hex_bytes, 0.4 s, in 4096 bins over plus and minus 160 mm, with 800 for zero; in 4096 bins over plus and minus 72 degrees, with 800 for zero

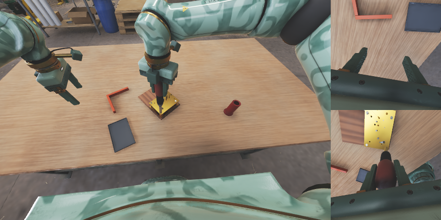R -22 313 286, -1 100 0, 91 1 -42, 35. L -350 330 289, 0 100 0, 29 0 -96, 80. Base. Camera 512, 0 84 54, 100 0 0

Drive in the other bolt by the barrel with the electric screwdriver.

800800800800800800C4D800800800800800800461800800800
